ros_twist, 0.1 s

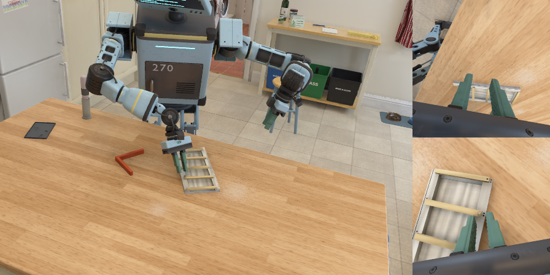R 561 36 813, 44 25 -86, 51 -86 1, 18. L 422 383 951, 0 -35 -94, 100 -3 1, 30. Base. Camera 1827 -47 1665, -87 11 -48, 8 99 8

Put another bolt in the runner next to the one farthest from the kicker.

right_twist: {linear: {x: -0.081, y: -0.164, z: 0.098}, angular: {x: -0.27, y: 0.04, z: 0.09}}
right_gripper: {position: 0.018}
left_twist: {linear: {x: 0.000, y: 0.000, z: 0.000}, angular: {x: 0.00, y: 0.00, z: 0.00}}
left_gripper: {position: 0.030}
cmd_vel: {linear: {x: 0.000, y: 0.000}, angular: {z: 0.00}}
